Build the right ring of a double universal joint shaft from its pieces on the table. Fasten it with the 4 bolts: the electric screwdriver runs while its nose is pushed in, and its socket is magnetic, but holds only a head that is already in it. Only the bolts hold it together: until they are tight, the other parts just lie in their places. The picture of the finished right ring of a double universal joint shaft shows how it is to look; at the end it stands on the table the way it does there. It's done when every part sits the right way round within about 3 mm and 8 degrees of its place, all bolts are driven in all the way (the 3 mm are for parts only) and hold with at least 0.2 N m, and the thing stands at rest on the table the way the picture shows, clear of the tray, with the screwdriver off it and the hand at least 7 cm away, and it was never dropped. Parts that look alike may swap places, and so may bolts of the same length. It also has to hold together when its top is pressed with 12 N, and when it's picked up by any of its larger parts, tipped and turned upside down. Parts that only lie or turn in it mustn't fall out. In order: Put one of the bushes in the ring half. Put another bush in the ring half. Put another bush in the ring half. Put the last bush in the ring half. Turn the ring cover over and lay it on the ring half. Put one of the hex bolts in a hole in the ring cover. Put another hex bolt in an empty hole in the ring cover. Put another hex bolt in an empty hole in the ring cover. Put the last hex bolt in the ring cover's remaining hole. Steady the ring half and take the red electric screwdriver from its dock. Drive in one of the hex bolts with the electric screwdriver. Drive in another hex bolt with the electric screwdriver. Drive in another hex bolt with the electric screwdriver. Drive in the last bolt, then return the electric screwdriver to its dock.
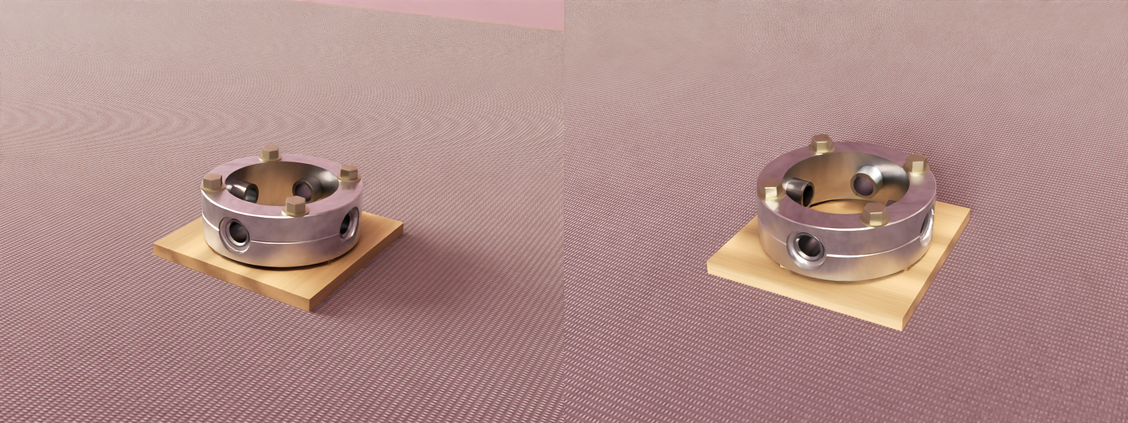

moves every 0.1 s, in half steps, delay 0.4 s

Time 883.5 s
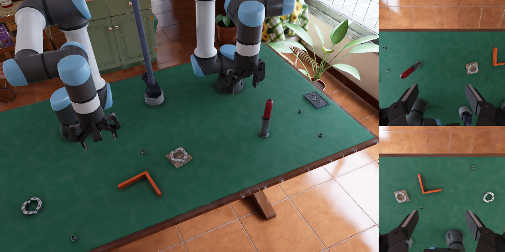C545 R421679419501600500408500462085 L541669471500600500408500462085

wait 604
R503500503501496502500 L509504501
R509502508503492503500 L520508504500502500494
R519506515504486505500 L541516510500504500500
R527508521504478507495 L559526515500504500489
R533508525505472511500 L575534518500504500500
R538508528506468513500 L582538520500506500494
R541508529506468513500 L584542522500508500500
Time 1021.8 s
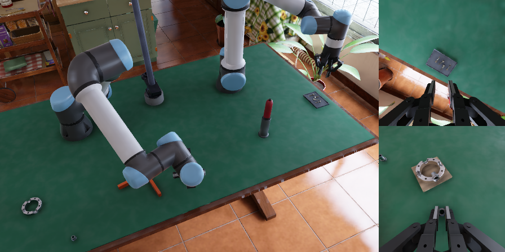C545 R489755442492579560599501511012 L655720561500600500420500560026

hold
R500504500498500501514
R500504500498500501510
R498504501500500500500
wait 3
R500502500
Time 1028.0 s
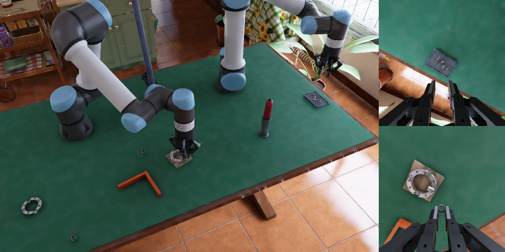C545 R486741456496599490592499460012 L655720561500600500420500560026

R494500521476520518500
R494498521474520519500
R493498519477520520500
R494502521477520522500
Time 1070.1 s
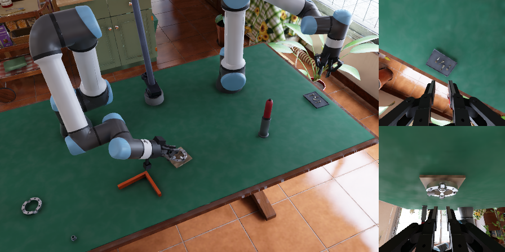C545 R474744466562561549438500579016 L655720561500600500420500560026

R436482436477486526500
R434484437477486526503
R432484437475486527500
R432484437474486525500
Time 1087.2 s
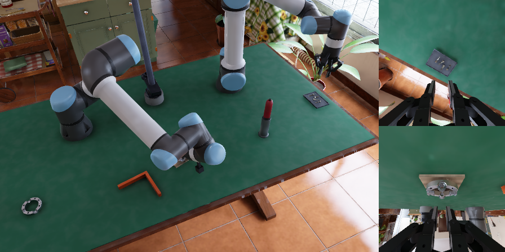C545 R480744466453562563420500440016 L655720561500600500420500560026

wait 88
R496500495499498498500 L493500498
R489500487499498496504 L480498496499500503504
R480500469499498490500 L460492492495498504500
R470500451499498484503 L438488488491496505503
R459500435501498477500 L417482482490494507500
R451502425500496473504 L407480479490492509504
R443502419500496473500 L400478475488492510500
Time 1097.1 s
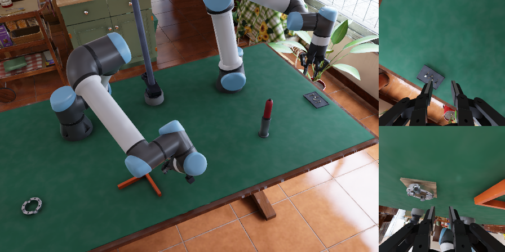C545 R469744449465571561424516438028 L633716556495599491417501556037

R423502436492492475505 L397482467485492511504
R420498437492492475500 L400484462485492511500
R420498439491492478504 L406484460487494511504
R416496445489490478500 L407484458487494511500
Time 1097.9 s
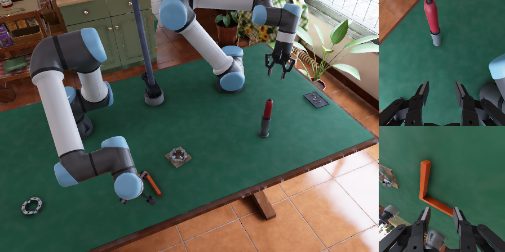C545 R436744418490584554441538429045 L588707541485594470411501546051

R408500472484488484504 L405486446484492509504
R406500475483488486500 L407486445483492507500
R405500477482488489505 L410490447482492508503
R402500482482488491500 L411492444481492506500
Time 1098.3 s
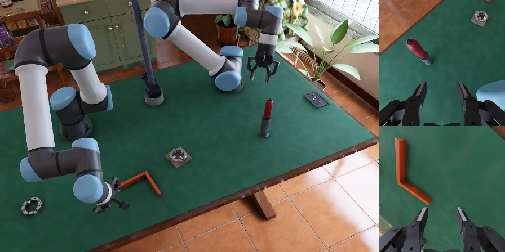C545 R416744408498589545453539421054 L567705530483589458408501540057

R400502489483488493505 L411492438483492505504
R398500496482486495500 L409492436483492505500
R398498501482486495505 L408494434481492506504
R399498506482486497500 L413494435480492504500
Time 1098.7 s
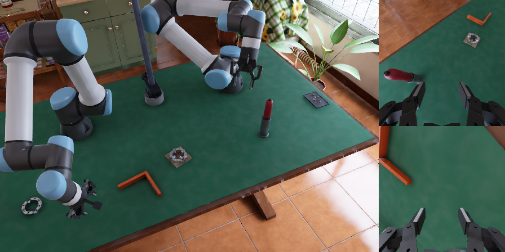C545 R395744402505594534464533413063 L548702518481583447406500534064

R399500513483486499505 L420496433480490504503
R400500517482486503500 L423496428478490505500
R402500522483486505500 L420498425480492504504
R401500527483484505500 L419500423480492504500
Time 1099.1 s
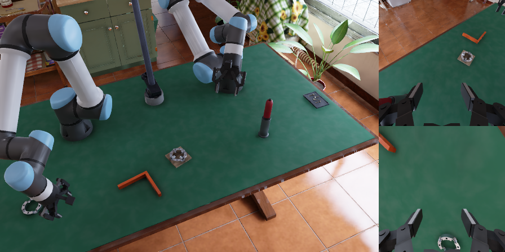C545 R372744401508597522475523406073 L528701504481576437404500529072

R405500530483484507507 L421502422480492504503
R422510526487488506500 L422506424480492504500
R441528520491492505500 L421508422480492504500
R466538513495496504500 L429506426482492503500
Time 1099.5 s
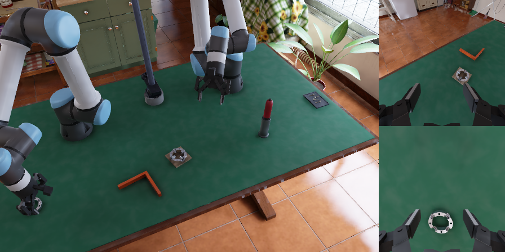C545 R350743405505599509486510401078 L511700488484567427403500523079

R487534506 L437502434482494503503
R498520501 L450500449487496504500
L468500466490496503500
L484500482
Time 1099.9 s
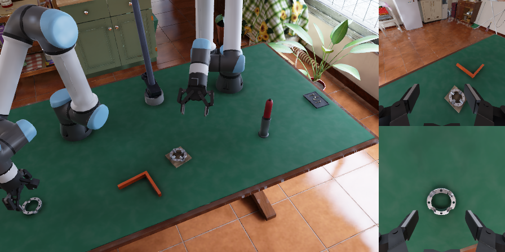C545 R334747410501600500494500400085 L494701472487557419401501516082

R500500500 L493500492
hold
hold
hold
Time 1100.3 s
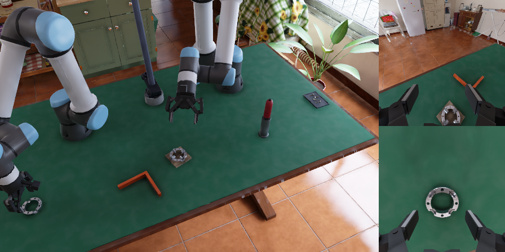C545 R333751411501600500494500400085 L485701462489550414401500512085

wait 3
R500502500
R501510497
R503520497
R506532500
R507538502
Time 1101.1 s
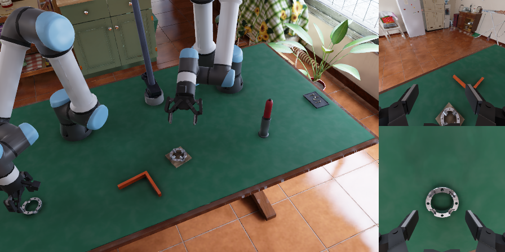C545 R333751411501600500494500400085 L485701462489550414401500513085

R504530501
R502518499
R500508500
R500504500
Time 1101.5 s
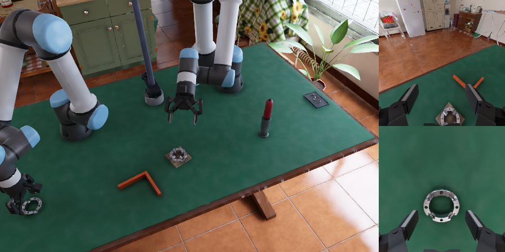C545 R334755410501600500494500400085 L485701462489550414401500513085

hold
hold
hold
hold
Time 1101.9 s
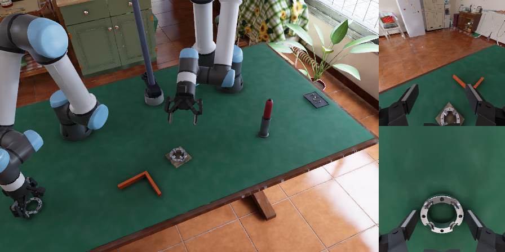C545 R335760411501600500494500400085 L485701462489550414401500513085

hold
hold
hold
R500500500500500500477
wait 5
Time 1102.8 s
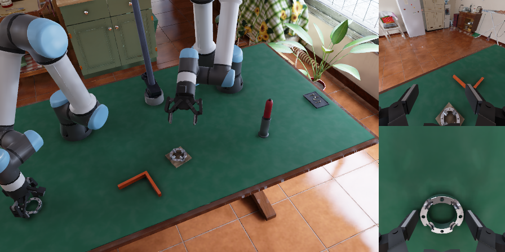C545 R335760410501600500494500400084 L485701462489550414401500513085

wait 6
R500496500
R500486500
R503470501
R507446502502500499500
R520432504508500500500
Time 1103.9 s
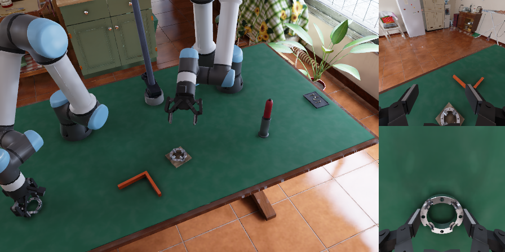C545 R335760410501600500494500400073 L485701462489550414401500513085

R550438512521500500500
R577450518533500498500
R589458522539502496500
R593460523541502496500
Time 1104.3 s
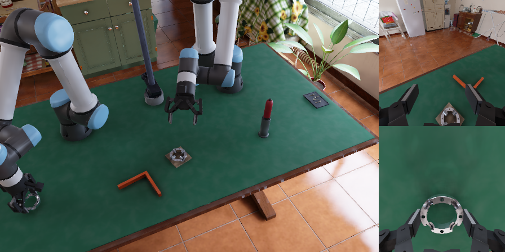C545 R336751411501600500494500400073 L485701462489550414401500513085

R593460523541500496500
R593462523542500495500
R593464523540502494500
R593468523540502494500
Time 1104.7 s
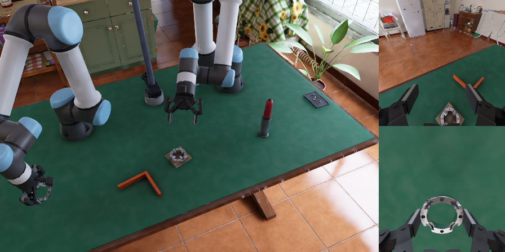C545 R352741415501597523493523403073 L485701462489550414401500513085

R594470525542502493500
R594474525542502495500
R597474522541504496500
R599476521541504496500
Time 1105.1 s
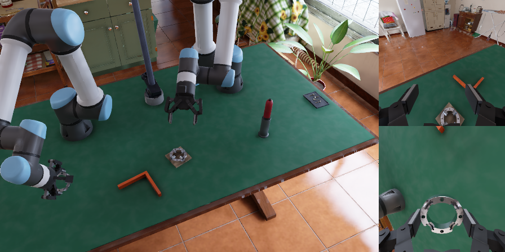C545 R373732420503587549493549413073 L485701462489550414401500512085

R595476521540502494500
R595476523542502493500
R595478521542504493500
R595480521542504495500
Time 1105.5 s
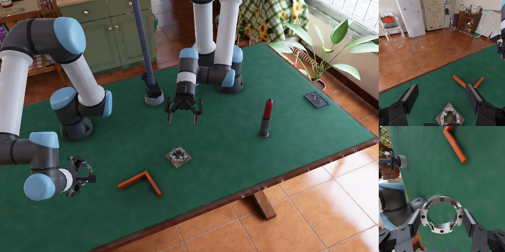C545 R393726426506569572494572431073 L485701462489550414401500512085

R594480519541502496500
R596478520541502496500
R595480521542504495500
R592484519542504493500
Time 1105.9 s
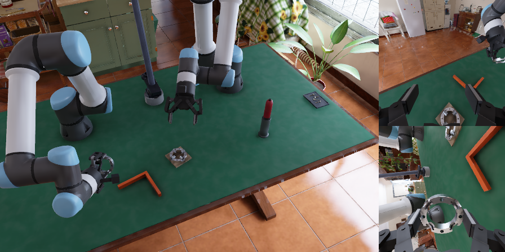C545 R414721431508545589496589455073 L485701462489550414401500512085

R591486517540504494500
R595488516541504496500
R594490519541504496500
R595492521542502495500
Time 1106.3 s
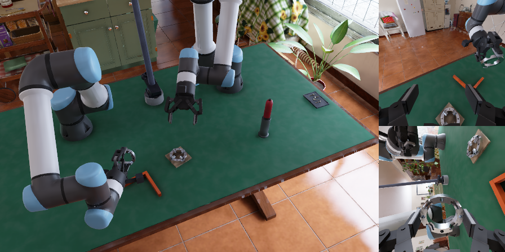C545 R434716435510518598498598482073 L485701462489550414401500512085

R594492519542502495500
R593494517542504495500
R594496519542504495500
R589494522539504496500
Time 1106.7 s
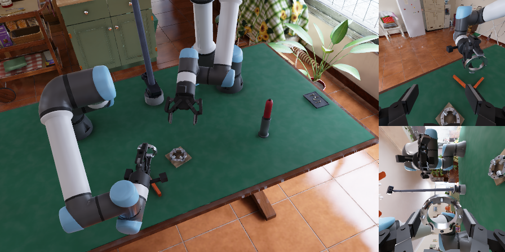C545 R455713440511490599501599510073 L485701462489550414401500512085

R575488533530502497500
R552484538522502497500
R527486533
R510492524504502501500
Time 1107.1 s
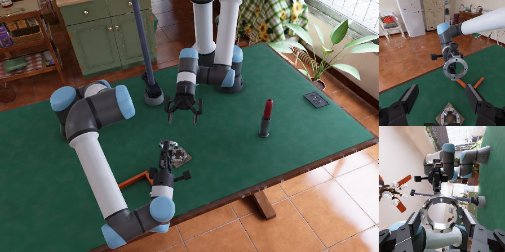C545 R475711444511462592505593537073 L485701462489550414401500512085

R502496512
hold
hold
R500500500
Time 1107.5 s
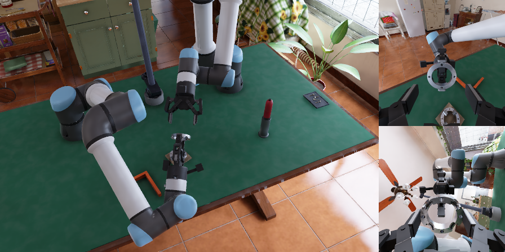C545 R484708451511450586507587549073 L485701462489550414401500512085

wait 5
L501502496
L500508487
L497516478
L496524466
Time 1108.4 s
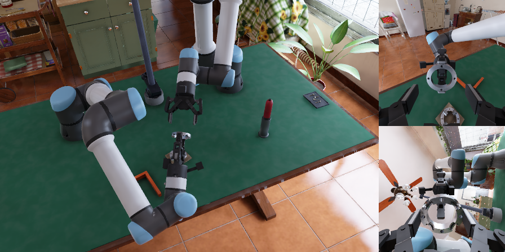C545 R484708452511450586507587549073 L485701462489550414401500513085

L495524464502502499500
L495518472
L497510482
L498506492
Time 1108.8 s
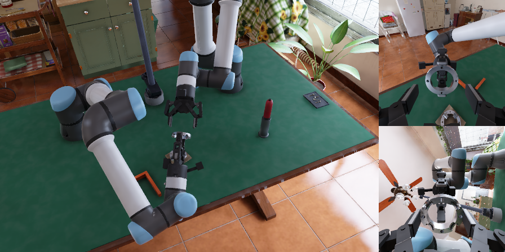C545 R484708452511450586507587549073 L485704458489550414401500512085

L499504496
hold
hold
hold
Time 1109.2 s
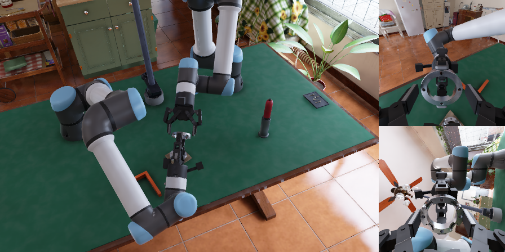C545 R484708452511450586507587549073 L484707452489551415401500513085

hold
hold
hold
hold
L500500500500500500477
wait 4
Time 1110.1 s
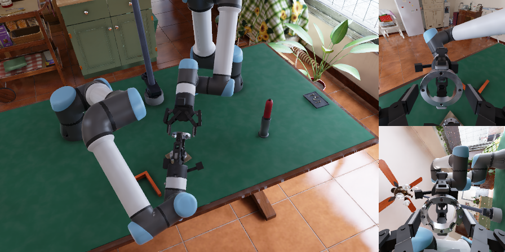C545 R484708452511450586507587549073 L484708452489551415401500513085

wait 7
R500500500500500500514
hold
hold
R498504494
R497508484
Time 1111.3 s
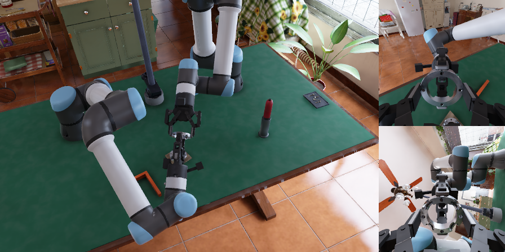C545 R484708452511450586507587549073 L484708452489551415401500513074

R494518468 L502496506
R489528453498500501500 L502490514
R475524455488500502500 L503494522506500498500
R458508473474500504495 L502504527514500498500
